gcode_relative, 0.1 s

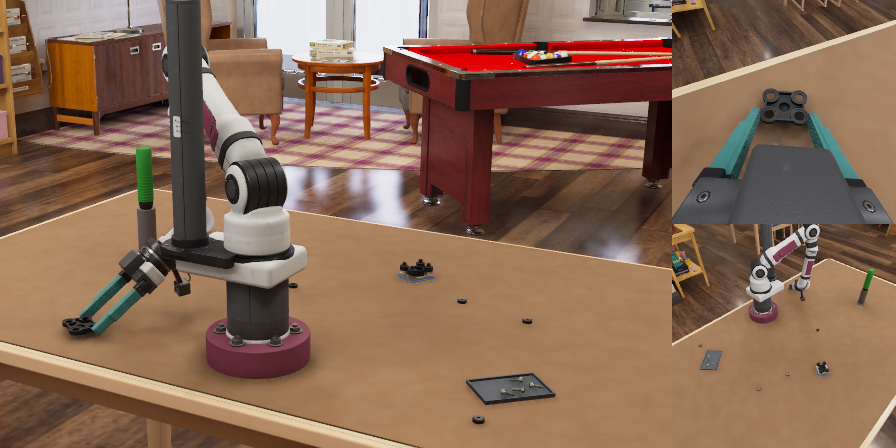R -39 311 18, -66 43 -61, 54 84 0, 61. Camera -1351 -843 701, 85 44 -28, 46 -89 1

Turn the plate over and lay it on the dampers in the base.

G91 G1 X0.0 Y0.0 Z3.8 A0.0 B0.0 C0.0 S51.3
